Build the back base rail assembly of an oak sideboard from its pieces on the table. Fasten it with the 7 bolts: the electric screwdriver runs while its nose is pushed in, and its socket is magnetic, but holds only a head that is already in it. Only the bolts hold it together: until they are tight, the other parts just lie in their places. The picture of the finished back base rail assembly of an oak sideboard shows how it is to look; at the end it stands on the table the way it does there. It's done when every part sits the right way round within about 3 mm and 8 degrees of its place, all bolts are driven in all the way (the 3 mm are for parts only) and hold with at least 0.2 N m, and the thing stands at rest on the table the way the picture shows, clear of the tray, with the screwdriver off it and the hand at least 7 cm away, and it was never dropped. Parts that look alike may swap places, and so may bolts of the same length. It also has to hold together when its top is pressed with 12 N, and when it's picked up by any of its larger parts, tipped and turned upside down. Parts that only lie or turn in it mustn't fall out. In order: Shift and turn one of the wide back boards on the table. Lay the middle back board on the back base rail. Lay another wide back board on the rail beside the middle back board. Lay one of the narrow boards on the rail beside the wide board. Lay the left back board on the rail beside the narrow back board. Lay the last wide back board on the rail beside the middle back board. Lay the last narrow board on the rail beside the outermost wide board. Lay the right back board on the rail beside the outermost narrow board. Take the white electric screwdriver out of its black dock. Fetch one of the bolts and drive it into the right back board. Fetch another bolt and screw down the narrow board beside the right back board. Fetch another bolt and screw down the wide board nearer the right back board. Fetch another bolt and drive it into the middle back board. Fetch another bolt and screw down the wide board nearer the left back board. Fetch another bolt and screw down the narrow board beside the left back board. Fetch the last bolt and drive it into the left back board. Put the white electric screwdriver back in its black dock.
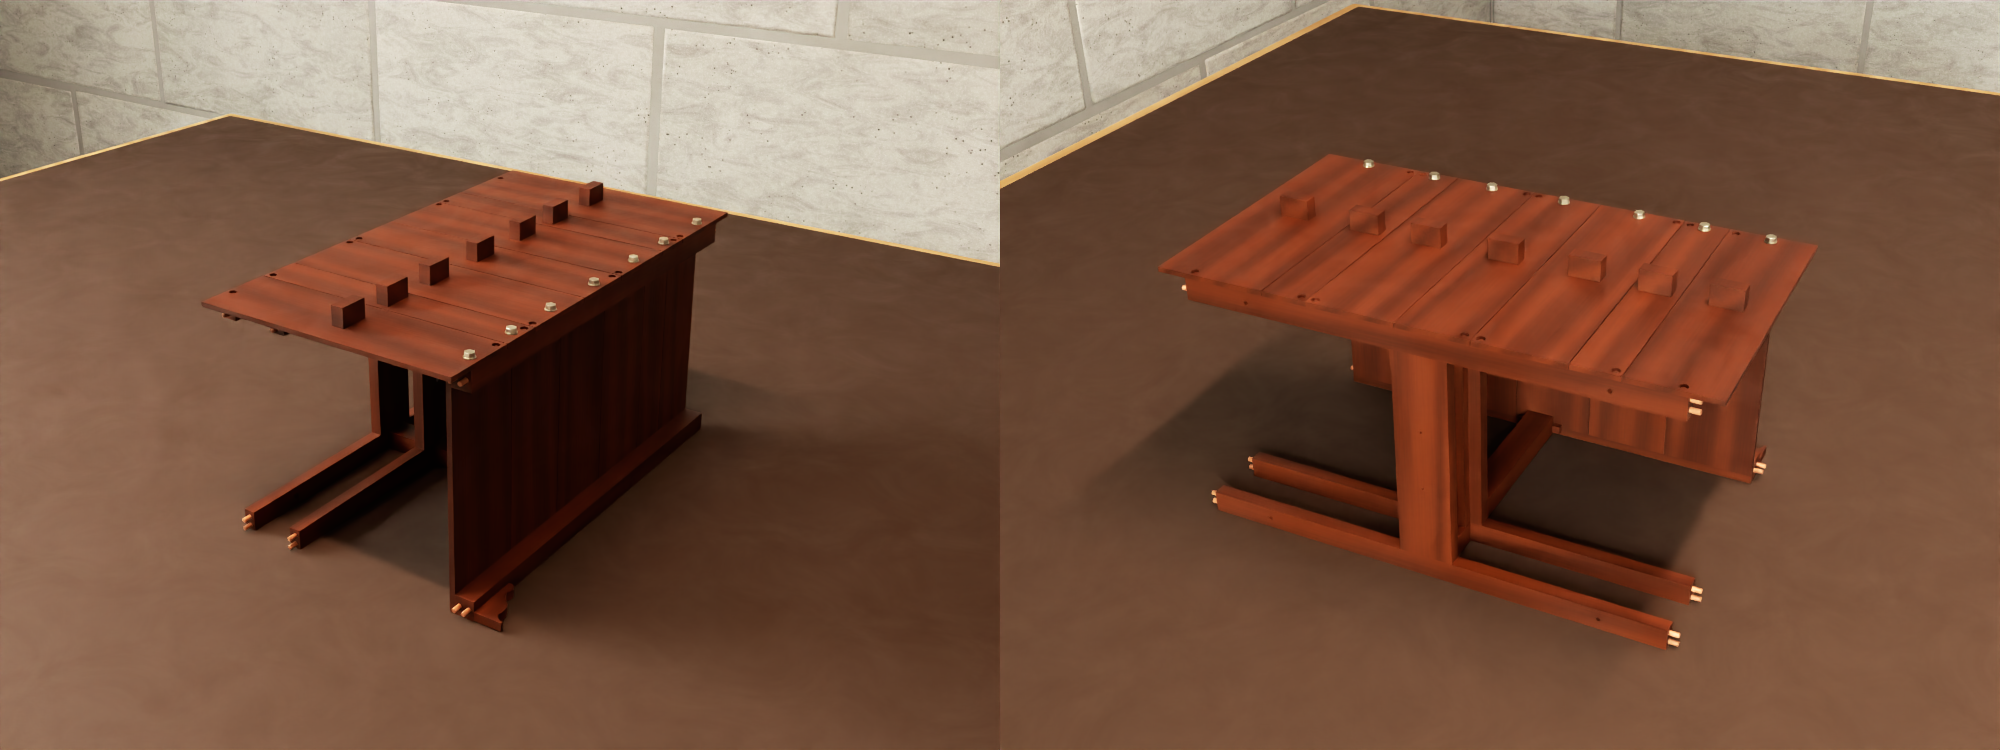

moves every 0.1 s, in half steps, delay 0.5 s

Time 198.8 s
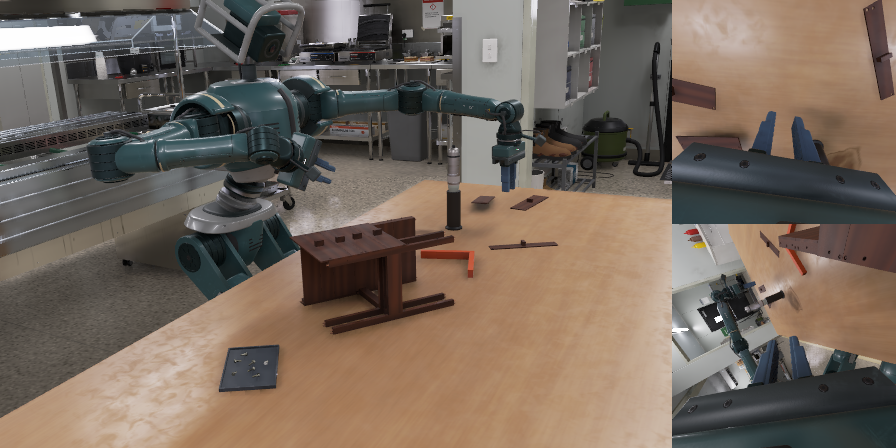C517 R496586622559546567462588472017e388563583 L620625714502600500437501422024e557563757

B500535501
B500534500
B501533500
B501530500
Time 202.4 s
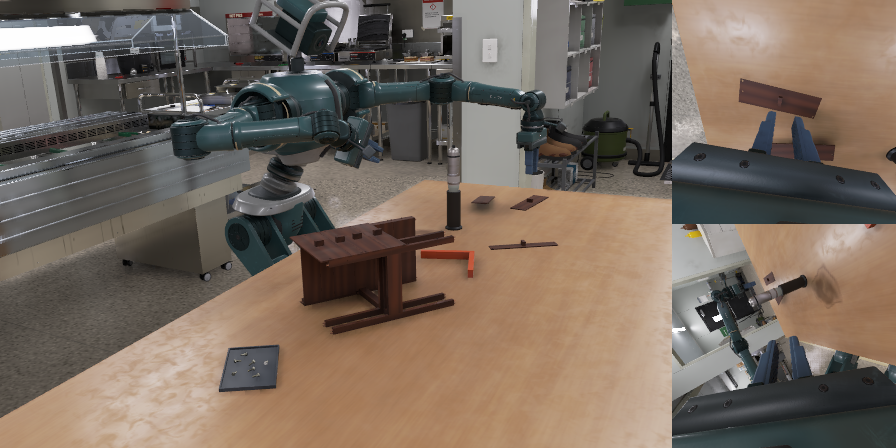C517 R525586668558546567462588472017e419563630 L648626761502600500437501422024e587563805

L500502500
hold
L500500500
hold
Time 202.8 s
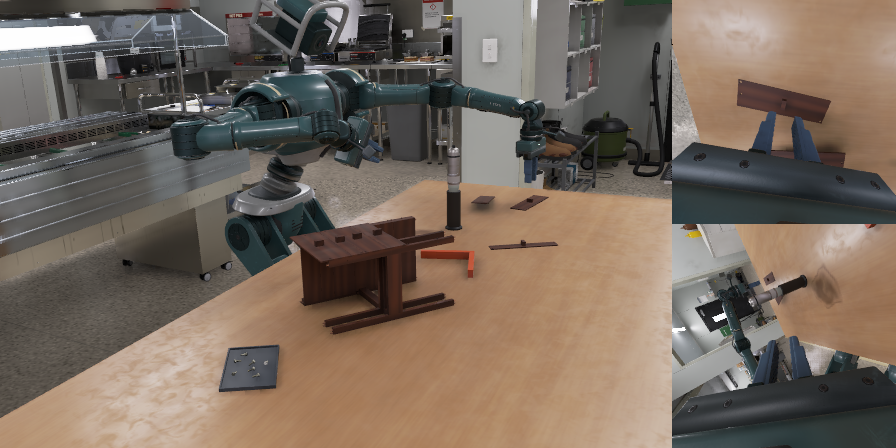C517 R525586668558546567462588472017e419563630 L649633763502600500437501423024e587567806

hold
hold
hold
hold
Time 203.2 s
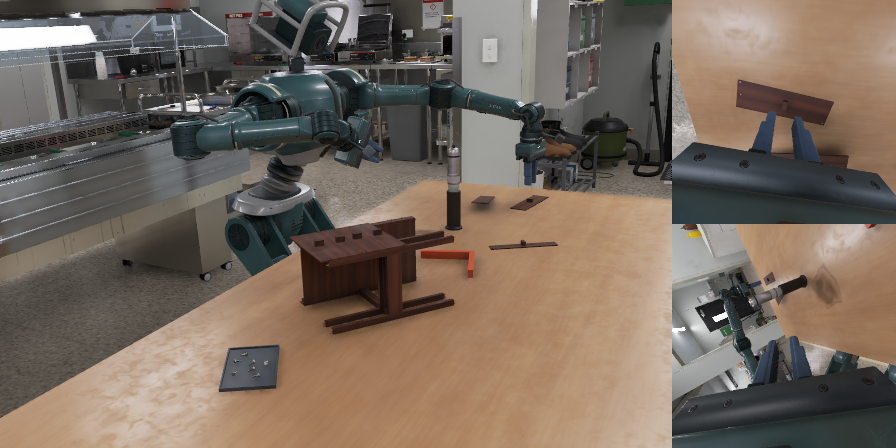C517 R525586668558546567462588472017e419563630 L649635763502600500437501423024e587567806

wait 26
L500508500
L500520500
L499536498
L499546498
L500546500
L500540500
L502528499
L500518500
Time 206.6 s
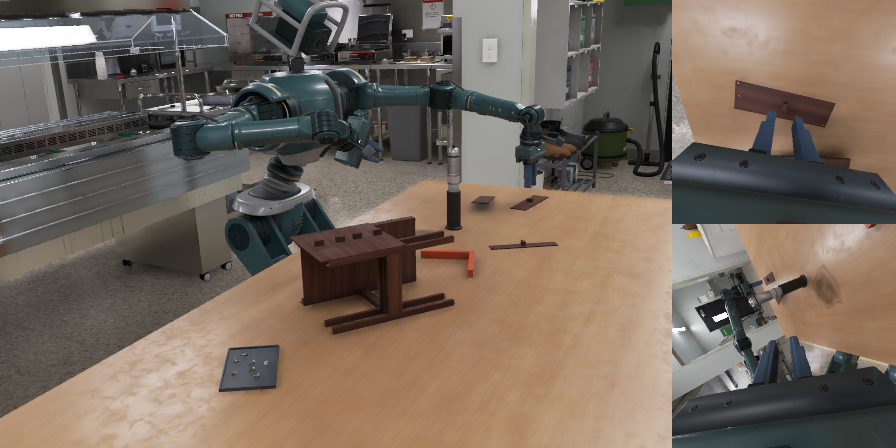C517 R525586668558546567462588472017e419563630 L649638763502600500437501423024e587568806

L501508502
L501504502
hold
L499500498500502500476
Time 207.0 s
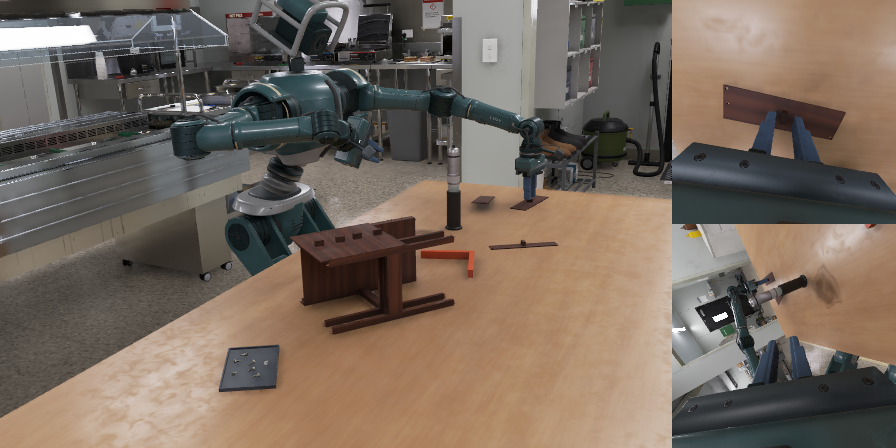C517 R525586668558546567462588472017e419563630 L648647763501600500437501423024e587573803

hold
hold
hold
hold
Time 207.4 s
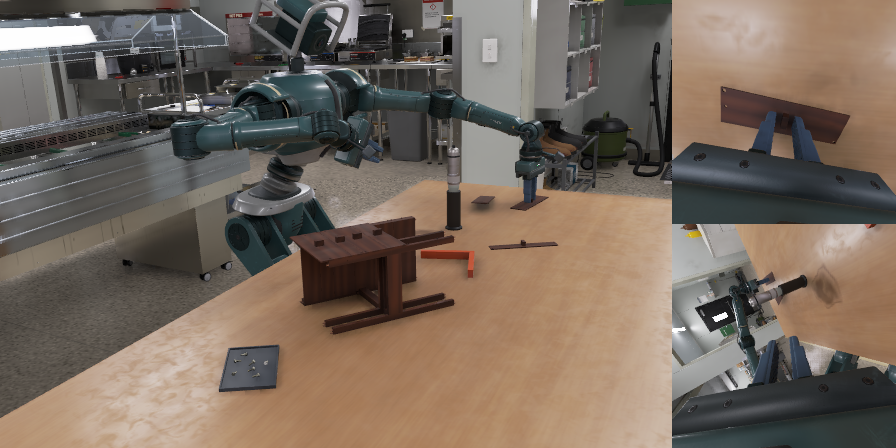C517 R525586668558546567462588472017e419563630 L649649763502600500437501423024e587574802

hold
hold
hold
hold
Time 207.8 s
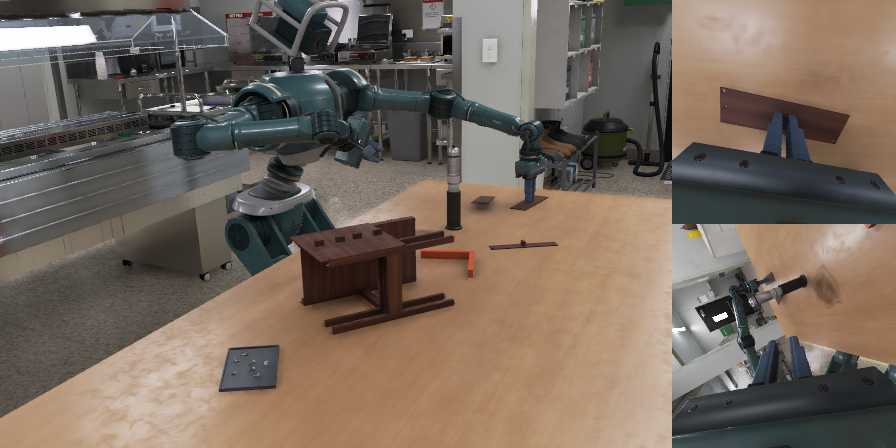C517 R525586668558546567462588472017e419563630 L649648763502600500436501423007e587574802

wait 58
L500490500
L500476500
L499450498500498500500
L497424492498496501500
L485408481498492501500
L469402468501488502500
L459408455501482502500
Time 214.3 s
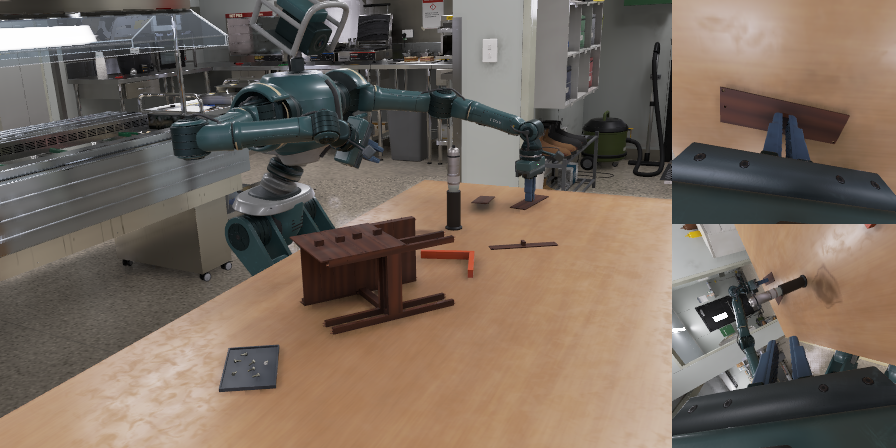C517 R525586668558546567462588472017e419563630 L649647763502600500436501423007e587574803

L454418444501478502500
L450428439501476502500
L447432434500476500500
L446436433500476500500e498462475
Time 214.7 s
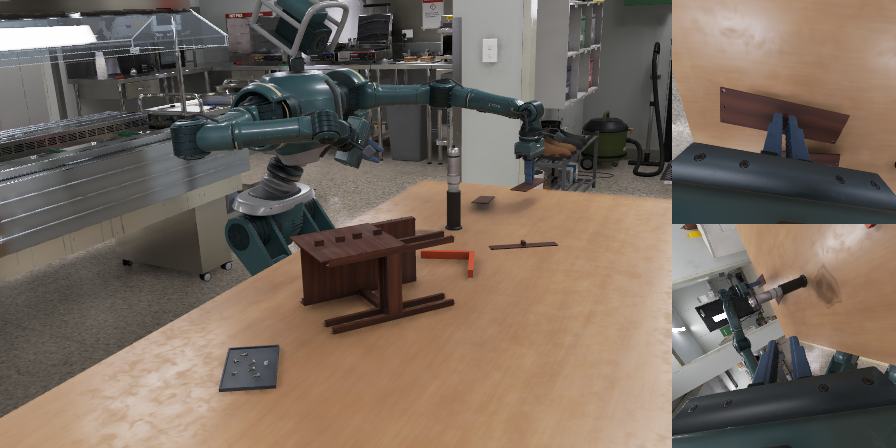C517 R525586668558546567462588472017e419563630 L647633761502600499439500421007e587567806

L448438432500478500500
L447440430500478500500
L443442428499478503500
L444448427498478501500
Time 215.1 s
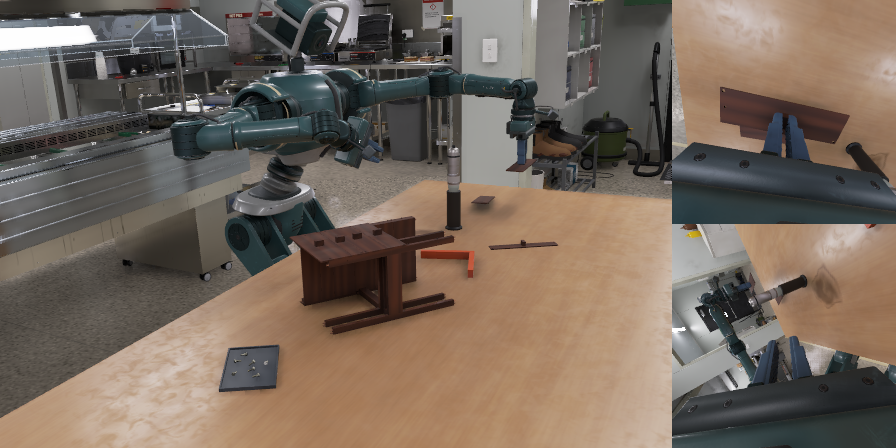C517 R525586668558546567462588472017e419563630 L637613748501600500454501411007e587558806

L447456427500478500500
L446462425500478500500
L441464422500478500500
L436464418500478500500
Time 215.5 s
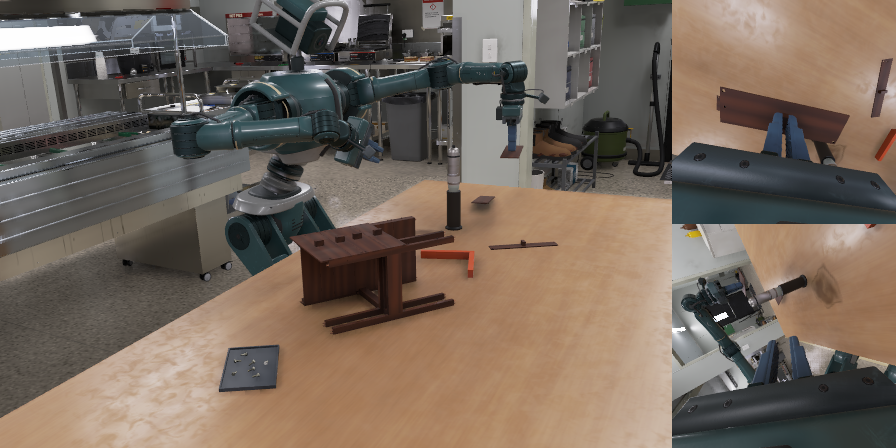C517 R525586668558546567462588472017e419562630 L625600732502600500469501405007e586551799

L438464414500478500500
L439466415500478500500
L440472420500476500500
L439480423500474500500
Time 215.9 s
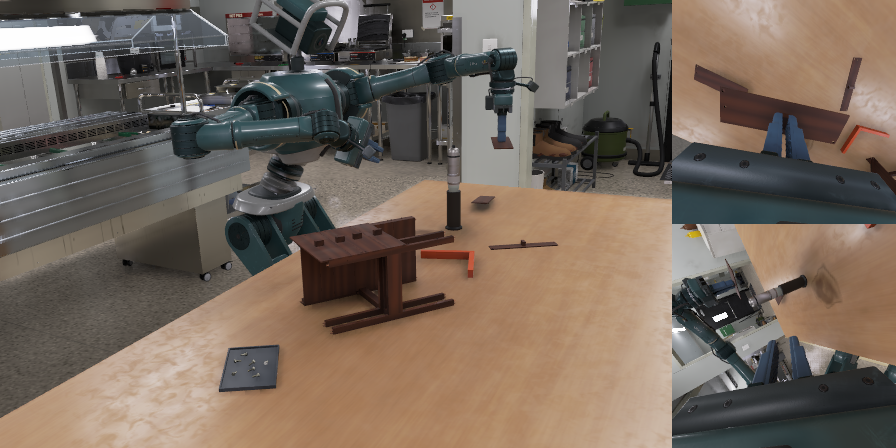C517 R525586668558546567462588472017e419562630 L614590716501600500486500401007e584545788

L435488420498474501500
L432500418500472500500
L430512416500470500500
L436532425499470498500
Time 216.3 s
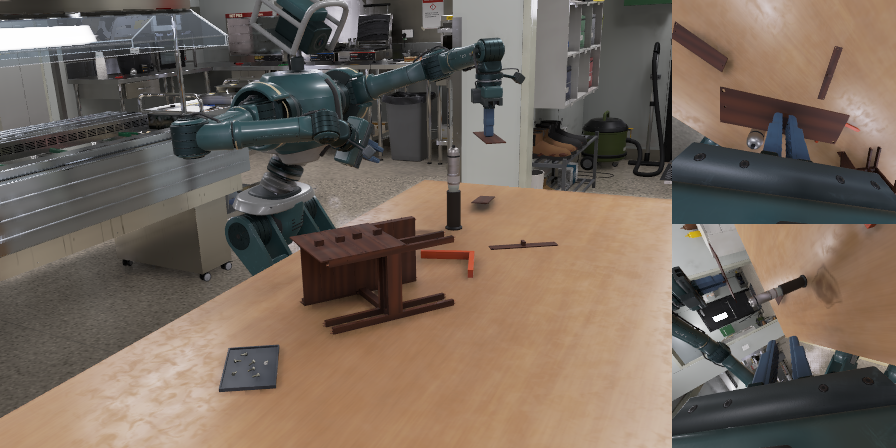C517 R525586668558546567462588472017e419562630 L601583698501600501503501400007e579541771

L448554439499474498500
L465564458500482500500
L481562474500490500500
L493546490
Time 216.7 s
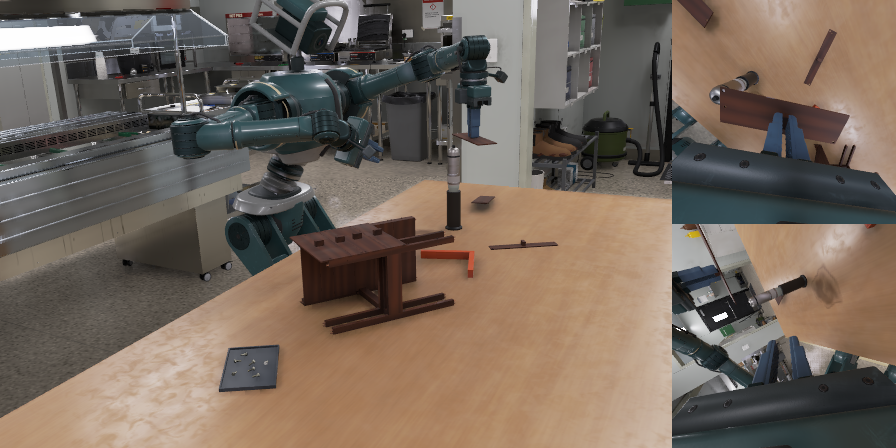C517 R525586668558546567462588472017e419562630 L587581680501600501524501403007e569540755

L496530498
L500514500
L500504500
hold
